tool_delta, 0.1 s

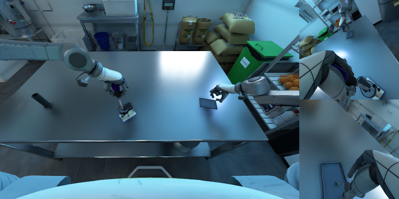R 443 592 466, -6 100 -1, -59 -2 81, 4, tips 17 36 122, 19 65 123, 7 47 80, -11 43 71. L -161 423 365, -9 100 -1, -94 -8 -34, 21, tips 16 -33 132, 26 -70 134, 8 -70 133, -11 -46 60. Base. Head 0 52. Camera 641, 0 79 61, 100 0 0

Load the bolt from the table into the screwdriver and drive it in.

R500500500500500500499t500501500i500500500m500500500r500500500 L499500501500500500485t491470487i497515495m499512494r500500500 B500500500
